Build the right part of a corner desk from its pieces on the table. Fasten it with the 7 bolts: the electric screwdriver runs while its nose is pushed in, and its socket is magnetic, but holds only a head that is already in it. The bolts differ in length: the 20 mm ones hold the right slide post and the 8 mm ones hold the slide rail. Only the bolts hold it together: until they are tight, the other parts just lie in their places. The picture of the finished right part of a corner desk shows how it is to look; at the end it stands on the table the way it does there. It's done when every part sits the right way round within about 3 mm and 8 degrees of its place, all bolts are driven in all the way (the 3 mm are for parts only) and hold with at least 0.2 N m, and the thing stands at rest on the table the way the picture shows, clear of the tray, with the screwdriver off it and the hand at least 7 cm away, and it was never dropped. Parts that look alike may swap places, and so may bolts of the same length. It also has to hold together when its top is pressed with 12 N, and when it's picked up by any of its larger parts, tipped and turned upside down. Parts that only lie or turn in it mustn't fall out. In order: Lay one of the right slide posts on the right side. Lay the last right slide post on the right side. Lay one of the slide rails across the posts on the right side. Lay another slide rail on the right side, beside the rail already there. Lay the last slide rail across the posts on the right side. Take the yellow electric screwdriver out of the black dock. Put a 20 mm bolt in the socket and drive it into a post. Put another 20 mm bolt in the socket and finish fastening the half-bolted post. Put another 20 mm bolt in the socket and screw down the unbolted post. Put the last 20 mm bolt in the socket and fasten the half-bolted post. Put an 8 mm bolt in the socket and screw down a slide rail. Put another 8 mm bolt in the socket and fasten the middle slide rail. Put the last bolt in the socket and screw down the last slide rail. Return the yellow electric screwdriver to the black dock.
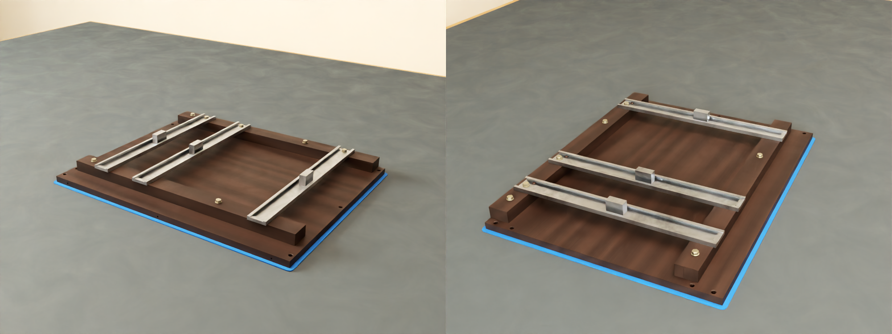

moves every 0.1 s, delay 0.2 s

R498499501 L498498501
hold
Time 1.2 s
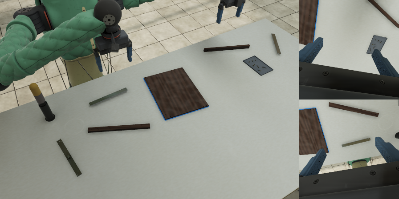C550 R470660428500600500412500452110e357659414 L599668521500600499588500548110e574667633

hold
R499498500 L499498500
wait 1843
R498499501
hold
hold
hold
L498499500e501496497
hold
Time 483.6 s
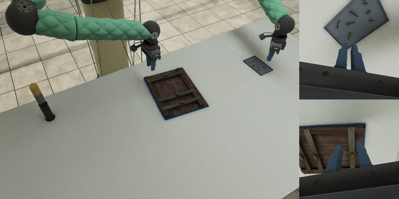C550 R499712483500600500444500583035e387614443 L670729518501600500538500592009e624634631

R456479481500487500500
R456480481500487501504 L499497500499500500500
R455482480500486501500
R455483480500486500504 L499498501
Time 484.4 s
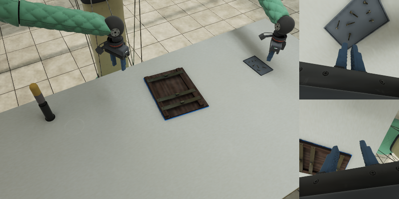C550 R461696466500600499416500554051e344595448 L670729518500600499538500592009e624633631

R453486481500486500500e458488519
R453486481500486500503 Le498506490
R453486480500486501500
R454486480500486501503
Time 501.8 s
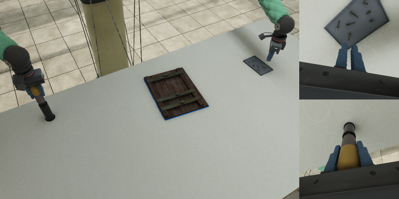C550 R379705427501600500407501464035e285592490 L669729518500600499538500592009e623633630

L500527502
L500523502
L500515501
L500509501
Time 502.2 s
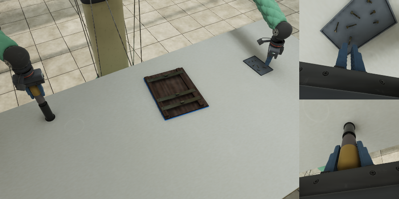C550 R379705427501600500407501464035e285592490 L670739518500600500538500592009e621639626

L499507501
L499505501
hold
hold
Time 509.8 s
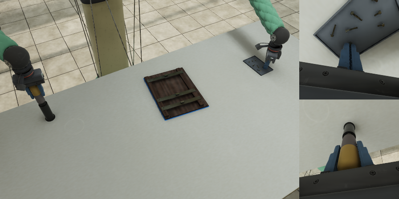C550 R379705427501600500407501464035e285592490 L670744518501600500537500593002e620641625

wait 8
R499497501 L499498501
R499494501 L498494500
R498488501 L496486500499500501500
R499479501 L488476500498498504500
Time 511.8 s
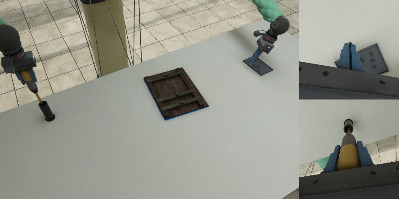C550 R379678427500600500407500464035e280588497 L639726514452586484507522597002e620641636

R541485514 L445487493501489535500
R548487518 L445487493502491535500e485529494
R547489520e528495466 L448489493502493534500
R548490520 L451490494503495533500
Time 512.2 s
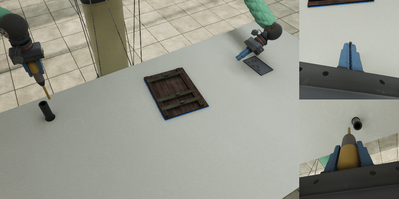C550 R393673432500600500407500464035e286588489 L616721510420554473480518596002e615651637

R548491519 L456491494503496530500
R547493518 L467493494502498521500
R548493518e540496464 L478495496501499512500
R550492518 L489497499e496509493
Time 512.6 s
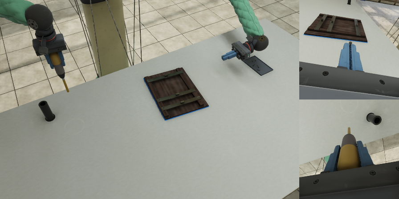C550 R414670440500600500407500464035e298586476 L596717507407516468468503595002e608662636

R550492518e546495464 L497498501500500502500
R549494519 L499500501500500501500e500507494
R549491518e549493468
R547496520500500500500
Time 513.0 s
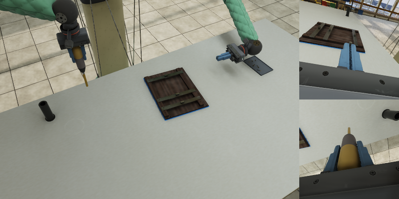C550 R435667447500600500407500464035e315585462 L592716506406509468468500595002e607663635

R547492519
R545495520e551499475
R547493519
R549495519
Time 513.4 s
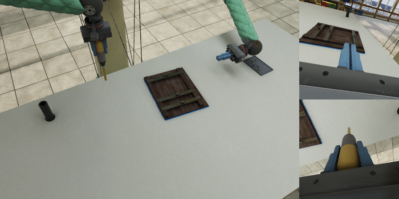C550 R456666455500600500407500464035e335584452 L593717506406509468468500595002e607663635

R547497518e556501481
R547497518 Le499506494
R548496518e558501486 L499498501
R547497519
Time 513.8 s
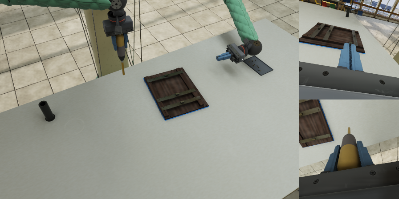C550 R477665463500600500407500464035e358583444 L593716506406509468468500595002e607663635

R548493518
R547497519
R546497518e557502496
R546497518 Le497501490
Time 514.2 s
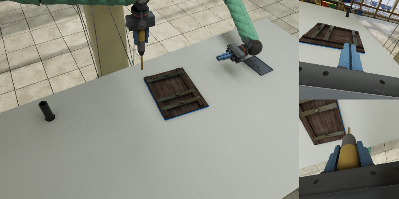C550 R496664470499600500407499464035e376583441 L593717506406509468468500595002e608664636

R547497518e558503501
R545500518 Le498507492
R548496518
R547500520e556507508
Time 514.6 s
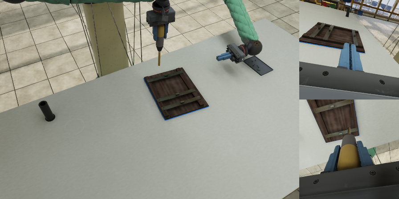C550 R519664478499600500407499464035e404584441 L593717506406509468468500595002e607663636

R547497519
R546497518
R546498517
R547498518
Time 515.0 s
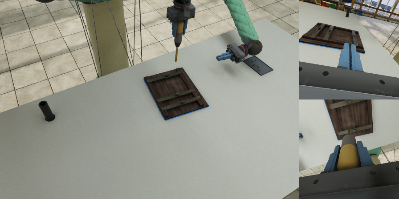C550 R540664487499600500407499464035e426586445 L593717506406509468468500595002e607663636

R547498518
R546498517
R547498518
R546499518e551506526
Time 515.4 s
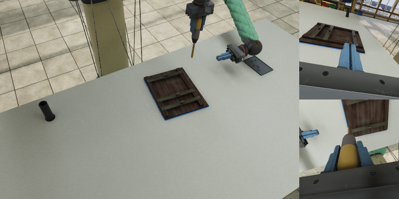C550 R558664493500600500407499464035e441587450 L593717506406509468468500595002e607663636

R546500518
R543500516
R537500514
R527501510
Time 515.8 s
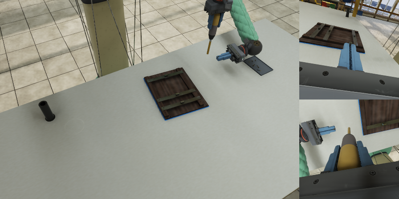C550 R582665502499600500407499464035e465589463 L593717506406509468468500595002e608663636

R515501506
R506500503
hold
hold
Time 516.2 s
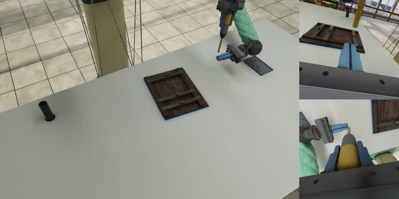C550 R593667506500600500407500464035e473590468 L593717506406509468468500595002e608663636

hold
hold
hold
hold
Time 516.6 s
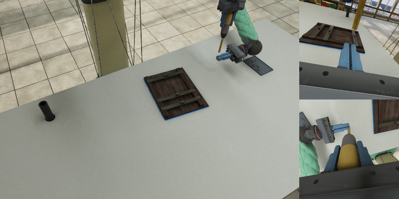C550 R593667506500600500407500464035e473591468 L593717506406509468468500595002e608663636

hold
hold
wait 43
R498499501
R499504500
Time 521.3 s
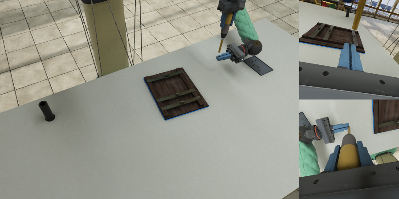C550 R593667506500600500407500464035e473591468 L593717506406509468468500595002e608663636

R499509500
R499512501
R499511501
R499505501
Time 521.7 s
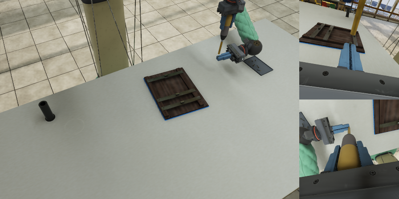C550 R593671506500600500407500464035e473592468 L593717506406509468468500595002e608663636

hold
hold
hold
hold
hold
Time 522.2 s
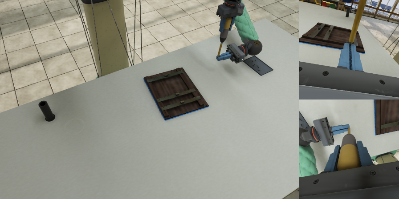C550 R593673506500600500407500464035e474594469 L593717506406509468468500595002e608663636

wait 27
R498498501
R498499501
R498499500
R498499500
R498499500
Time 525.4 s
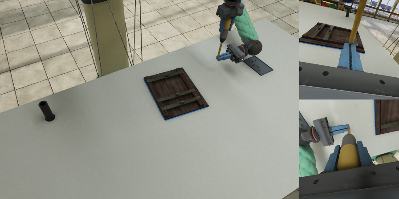C550 R593674506500600500407500464035e474594469 L593717506406509468468500595002e608663636

R498500500
R498502500
R499502501
R499502501
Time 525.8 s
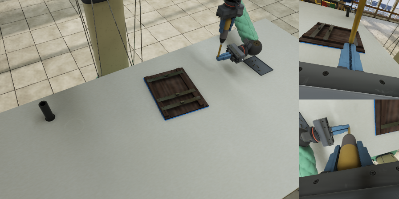C550 R593675506500600500407500464035e473595469 L593717506406510468468500595002e608663636

R499502501
R498502502
R498501501 L499496500500500501508
hold
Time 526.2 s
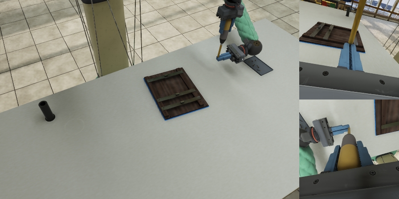C550 R593675506500600500407500464035e474595469 L593717506406510468468500595002e608663636

R498499500 L498496501
R497498501 L498496501
hold
hold
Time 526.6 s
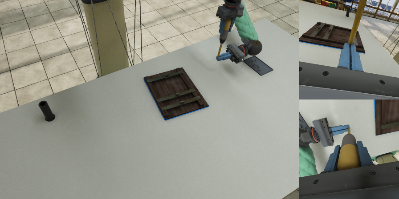C550 R593675506500600500407500464035e474595469 L593717506406510468468500595002e608663636

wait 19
R498498500
R499496500
R498497500
R498499501
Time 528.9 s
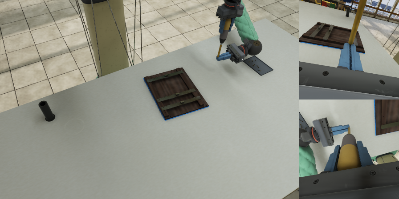C550 R593675506500600500407500464035e474595469 L593717506406509468468500595002e608663636

R498501501
R499502500
R499503501
hold
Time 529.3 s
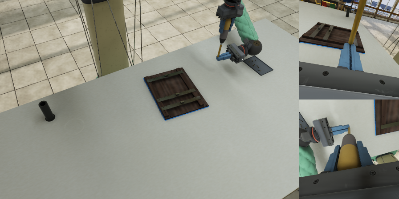C550 R593675506500600500407500464035e474595469 L593717506406509468468499595002e608663636

R498502502 L499496500499500500500
R497501501
hold
R498498500
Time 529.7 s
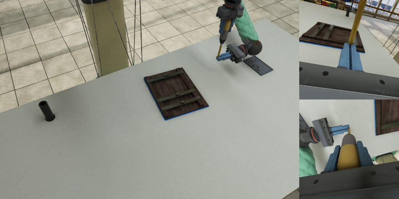C550 R593676506500600499407500464035e474595469 L593717506406510468468500595002e608663636

R499497501
R499497501
hold
hold
